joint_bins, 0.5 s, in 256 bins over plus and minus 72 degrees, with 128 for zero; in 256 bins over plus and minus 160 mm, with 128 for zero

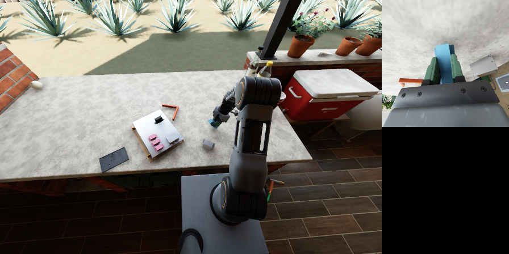R joints 11 41 99 20 50 48, 512 -37 59, -9 29 -95, -96 -29 1, 24. Torso joints 458. Base. Head -4 54. Camera 13 161 716, 59 -4 -81, -7 -100 0

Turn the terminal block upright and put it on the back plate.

107 119 142 52 108 219 0 128 128 128 128 128 128
